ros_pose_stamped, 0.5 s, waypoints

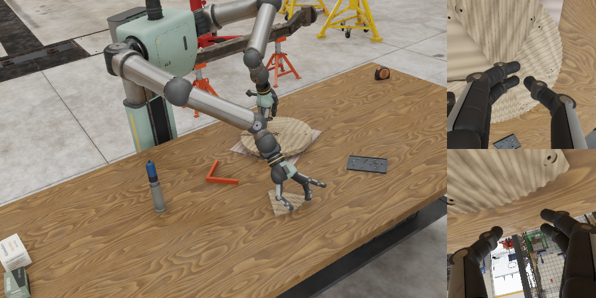R 826 -189 811, 66 -18 -73, 45 87 19, 56, tips 0 -38 145, 23 36 147, 0 36 147, -23 98 133. L 475 185 874, 0 31 -95, 0 95 31, 5, tips 0 13 145, 23 -11 147, 0 -11 147, -23 -102 129. Base. Camera 1440 -1212 1801, -57 62 -53, 78 62 -11
right_pose: {position: {x: 0.8259, y: -0.1893, z: 0.8109}, orientation: {x: 0.255, y: 0.894, z: 0.003, w: 0.370}}
right_gripper: {position: 0.0559}
right_thumb: {thumb_x: 0.0000, thumb_y: -0.0375, thumb_z: 0.1451}
right_index: {index_x: 0.0230, index_y: 0.0356, index_z: 0.1466}
right_middle: {middle_x: 0.0000, middle_y: 0.0361, middle_z: 0.1470}
right_ring: {ring_x: -0.0230, ring_y: 0.0977, ring_z: 0.1334}
left_pose: {position: {x: 0.4749, y: 0.1851, z: 0.8743}, orientation: {x: 0.000, y: -0.988, z: -0.155, w: 0.002}}
left_gripper: {position: 0.0054}
left_thumb: {thumb_x: 0.0000, thumb_y: 0.0125, thumb_z: 0.1448}
left_index: {index_x: 0.0230, index_y: -0.0109, index_z: 0.1468}
left_middle: {middle_x: 0.0000, middle_y: -0.0105, middle_z: 0.1465}
left_ring: {ring_x: -0.0230, ring_y: -0.1024, ring_z: 0.1289}
base: {forward: 0.0000, left: 0.0000, turn_left: 0.000}

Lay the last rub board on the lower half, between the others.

right_pose: {position: {x: 0.8261, y: -0.1888, z: 0.7854}, orientation: {x: 0.254, y: 0.893, z: 0.004, w: 0.371}}
right_gripper: {position: 0.0566}
right_thumb: {thumb_x: 0.0000, thumb_y: -0.0373, thumb_z: 0.1451}
right_index: {index_x: 0.0230, index_y: 0.0362, index_z: 0.1466}
right_middle: {middle_x: 0.0000, middle_y: 0.0364, middle_z: 0.1470}
right_ring: {ring_x: -0.0230, ring_y: 0.1015, ring_z: 0.1296}
left_pose: {position: {x: 0.4749, y: 0.1848, z: 0.8748}, orientation: {x: 0.000, y: -0.988, z: -0.155, w: 0.002}}
left_gripper: {position: 0.0058}
left_thumb: {thumb_x: 0.0000, thumb_y: 0.0131, thumb_z: 0.1448}
left_index: {index_x: 0.0230, index_y: -0.0114, index_z: 0.1461}
left_middle: {middle_x: 0.0000, middle_y: -0.0109, middle_z: 0.1467}
left_ring: {ring_x: -0.0230, ring_y: -0.1016, ring_z: 0.1296}
